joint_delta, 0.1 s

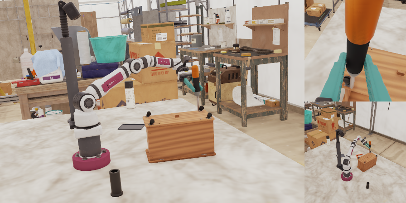R joints -23 61 41 -105 125 -115, 534 2 283, 9 -90 -42, -100 -9 -2, 29. Camera -60 -1504 608, 23 95 -22, 96 -25 -8

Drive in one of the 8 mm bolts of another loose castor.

R501502498504501499471
